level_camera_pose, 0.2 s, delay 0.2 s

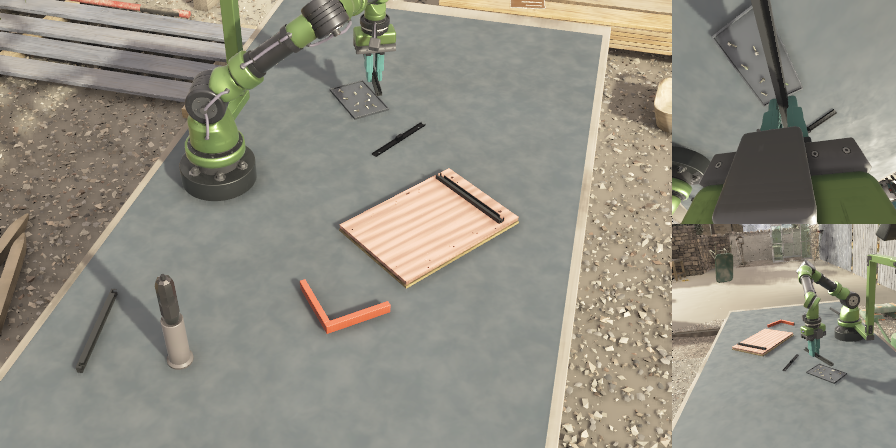R 74 1107 1802, 0 100 -1, 99 0 14, 14. Camera 1203, -1 66 75, 100 2 0
R518777701500600499599500514014

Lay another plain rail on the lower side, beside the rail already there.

R526777677499600499597501525000
